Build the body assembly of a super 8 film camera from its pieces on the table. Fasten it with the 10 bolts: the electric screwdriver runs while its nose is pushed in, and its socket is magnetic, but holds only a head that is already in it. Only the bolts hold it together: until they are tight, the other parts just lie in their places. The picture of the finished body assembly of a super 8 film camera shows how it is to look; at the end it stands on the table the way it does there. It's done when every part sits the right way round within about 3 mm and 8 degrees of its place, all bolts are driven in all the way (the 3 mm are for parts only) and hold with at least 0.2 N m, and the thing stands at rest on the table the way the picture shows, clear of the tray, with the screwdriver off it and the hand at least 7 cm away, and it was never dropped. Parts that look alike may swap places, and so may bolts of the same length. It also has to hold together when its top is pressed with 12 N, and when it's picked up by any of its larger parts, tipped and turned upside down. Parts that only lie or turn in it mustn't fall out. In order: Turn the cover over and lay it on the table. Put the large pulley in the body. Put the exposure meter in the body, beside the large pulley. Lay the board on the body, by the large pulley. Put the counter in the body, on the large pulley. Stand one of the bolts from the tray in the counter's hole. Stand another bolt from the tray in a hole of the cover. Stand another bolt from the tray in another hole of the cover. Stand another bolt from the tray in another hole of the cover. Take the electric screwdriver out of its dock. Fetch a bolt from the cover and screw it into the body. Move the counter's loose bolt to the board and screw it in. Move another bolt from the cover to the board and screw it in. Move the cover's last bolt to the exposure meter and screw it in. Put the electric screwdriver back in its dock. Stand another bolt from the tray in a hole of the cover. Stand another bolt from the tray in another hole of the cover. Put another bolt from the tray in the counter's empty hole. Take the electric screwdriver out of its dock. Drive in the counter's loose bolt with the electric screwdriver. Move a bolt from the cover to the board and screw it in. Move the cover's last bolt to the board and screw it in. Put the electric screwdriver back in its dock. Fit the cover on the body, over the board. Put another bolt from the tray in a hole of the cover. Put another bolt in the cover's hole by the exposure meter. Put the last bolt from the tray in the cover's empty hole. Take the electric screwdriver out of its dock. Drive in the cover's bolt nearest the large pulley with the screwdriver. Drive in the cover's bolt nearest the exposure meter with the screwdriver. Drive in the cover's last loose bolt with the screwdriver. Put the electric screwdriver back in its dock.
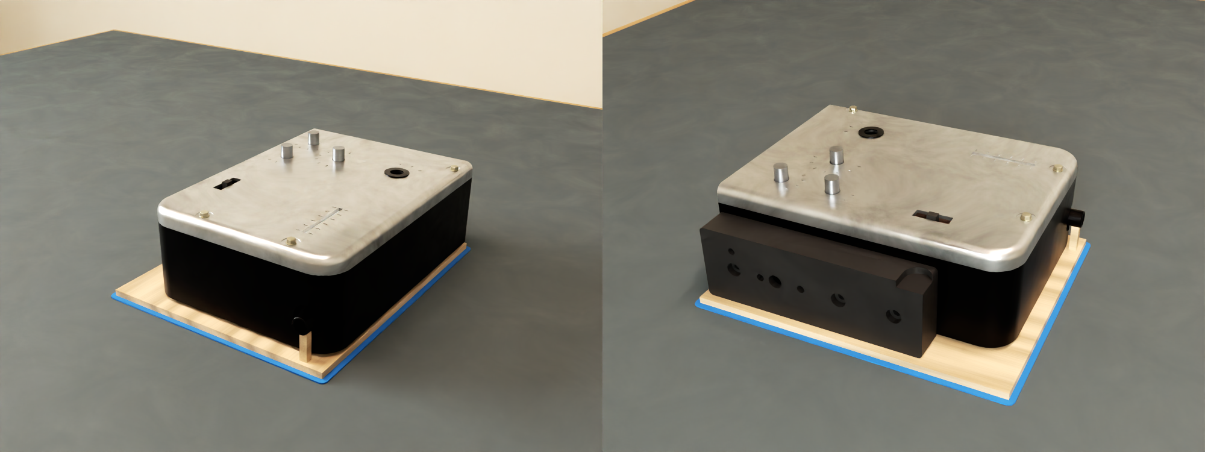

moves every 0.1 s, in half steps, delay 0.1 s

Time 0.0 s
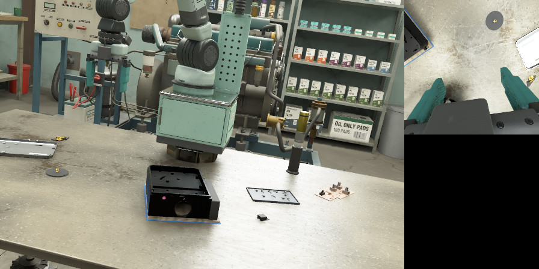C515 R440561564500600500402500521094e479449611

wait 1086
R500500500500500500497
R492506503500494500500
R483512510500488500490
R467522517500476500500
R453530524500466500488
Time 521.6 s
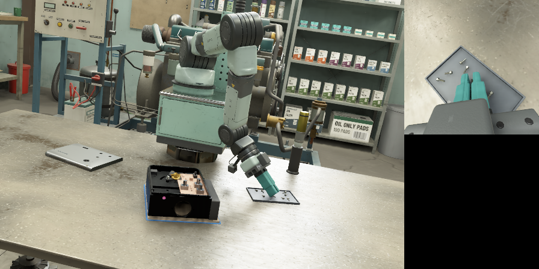C515 R577624555563567462448500415006e531507555

hold
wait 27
R500494500
R500484500
R494472498502502501500
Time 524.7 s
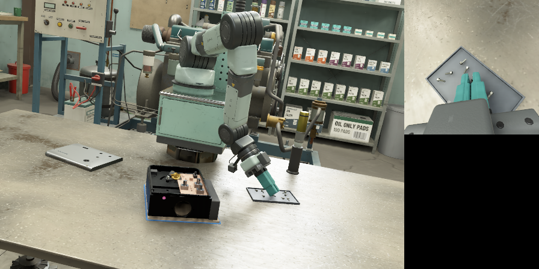C515 R576622555563568462448500415006e531505556

R489464491502506501500
R472454478506512502500
R456450464509520504500
R438450452513528505500
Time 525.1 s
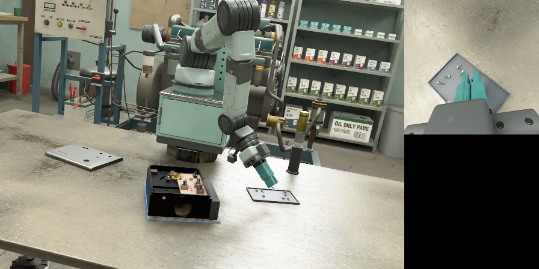C515 R571613551558570459441502420006e525493559

R424456449517534505500
R415460449517536505500
R412460452517538505500
R407460457519538506500
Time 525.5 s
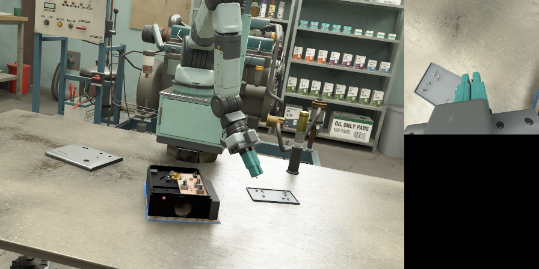C515 R553604540544577455422509439006e513478565

R403462462520538504500
R401464467518538503500
R398466470519538501500
R397472477520538500500
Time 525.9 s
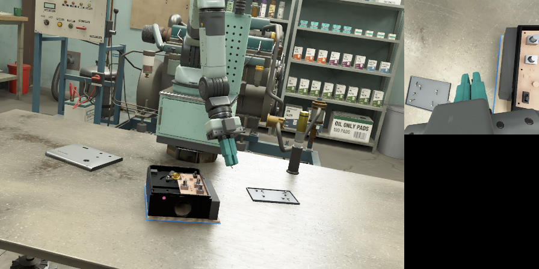C515 R529595532528585456406515468006e499468574

R397482483520540500500
R392490488520540500500
R392496489520540498500
R391500496520540498500
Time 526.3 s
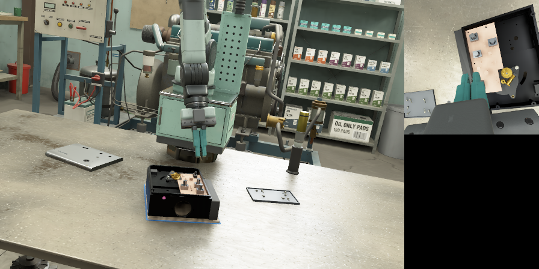C515 R506593529517591463402519501006e486465580

R389498501519540495500
R395498508519540495500
R392500515519540495500
R392500524518540492500
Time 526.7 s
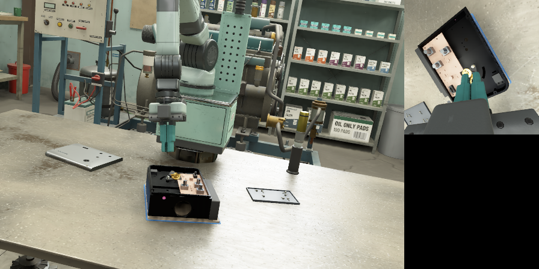C515 R482593532511595473408520532006e473465585

R393500529519542491500
R398502531517540490500
R401502535517538490500
R404502544517540490500
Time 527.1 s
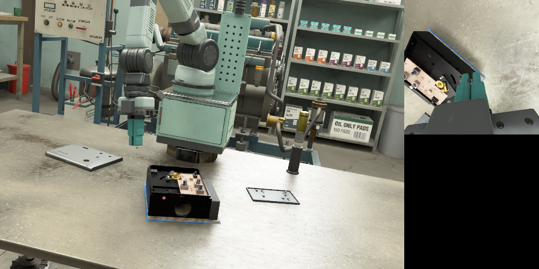C515 R463593538512597481421521557006e461467592

R406500549515542489500
R410500555514540486500
R411500558514540486500
R413502563514540486500
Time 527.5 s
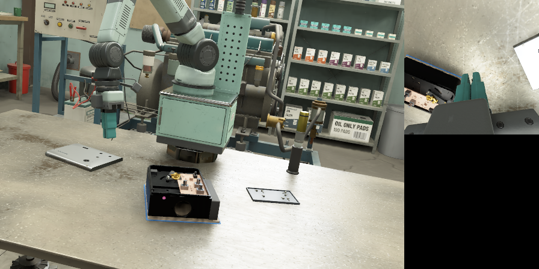C515 R441593551517598488448519583006e451468599

R414506566515540485500
R422510567513538484500
R427512571511540485500
R435520573509538484500
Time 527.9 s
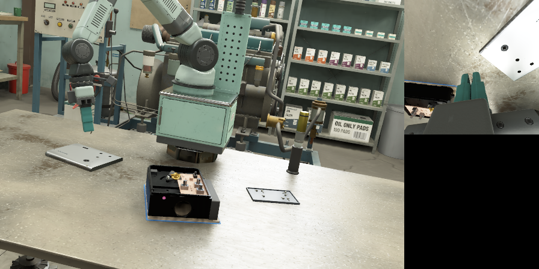C515 R426595564525596491472516595006e442473607

R435528577509538484500e448536546
R442532576509536484500
R442536578507536483500
R445538579505536483500
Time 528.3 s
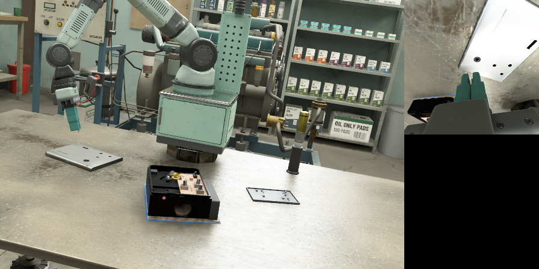C515 R413602580534593488501512599006e431481616

R450538583505538483500
R459536583505536483500
R464540587505536483500
R469542580502534484500
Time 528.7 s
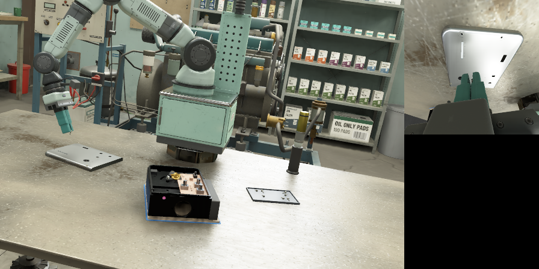C515 R403610598542589481530506595006e423491627

R474542572502530486500
R481540555501524487500
R486536538501516492500
R492526520502508496500
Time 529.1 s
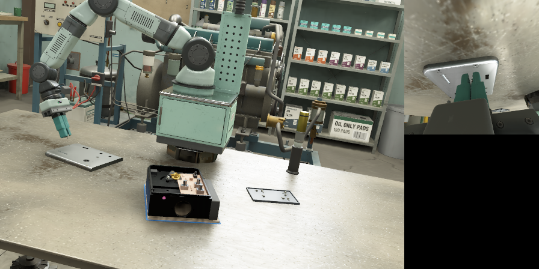C515 R399619611546585474548501588006e417501636

R497516507
R499508502
hold
hold
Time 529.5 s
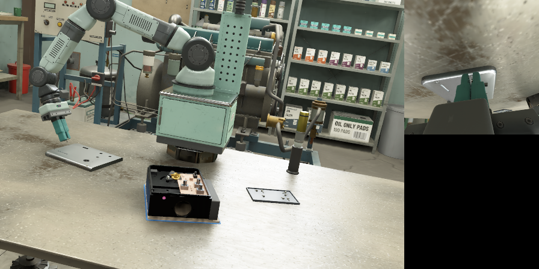C515 R399621611546585474548501588006e417503636

R500500500
hold
R500500500500502500500
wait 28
R503502499
R504504500
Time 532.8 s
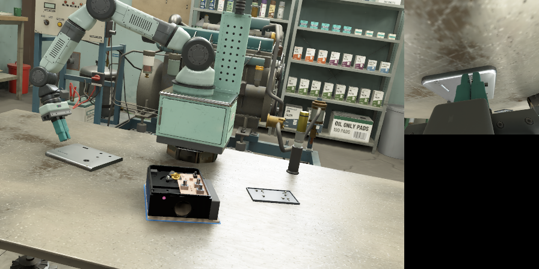C515 R399621611546585473549501587006e417503636

R505506498
R508508497
R508508497
R507506499
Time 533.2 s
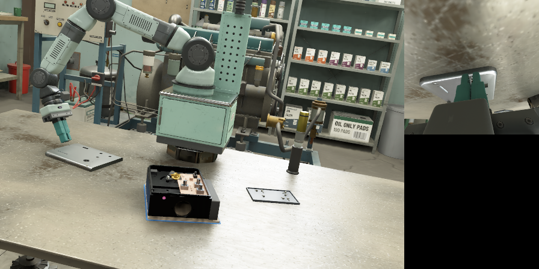C515 R400622611546585473549501587006e417504636

R504504500
R502504501
R500506500
R500506500
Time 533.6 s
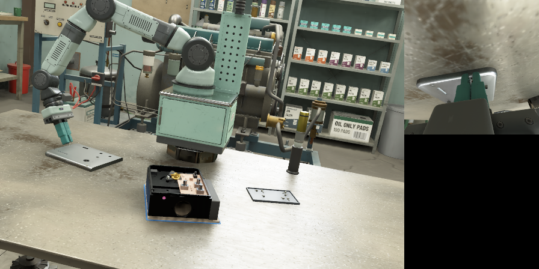C515 R401623611546585473549501587006e416504636

R500506500
R499504502
hold
R499502502
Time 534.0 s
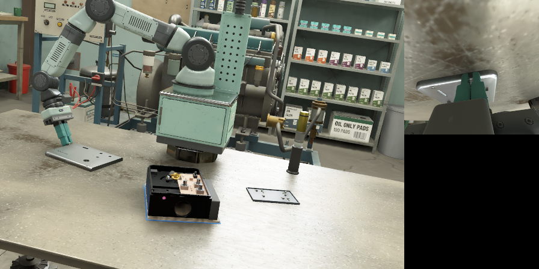C515 R401624611546585473549501587006e416505636

hold
hold
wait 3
R500500500500500500515
R500500500500500500504
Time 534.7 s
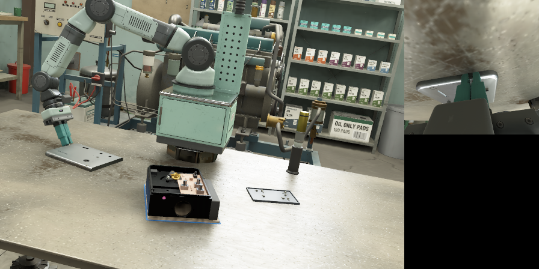C515 R401624611546585473549501587006e416505636

hold
hold
hold
hold
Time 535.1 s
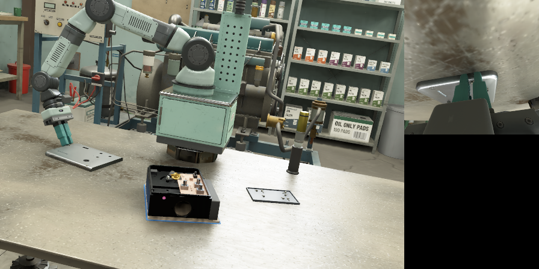C515 R401624611546585473549501587010e416505636

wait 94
R500496500
R500492500
R497480501
R497464501
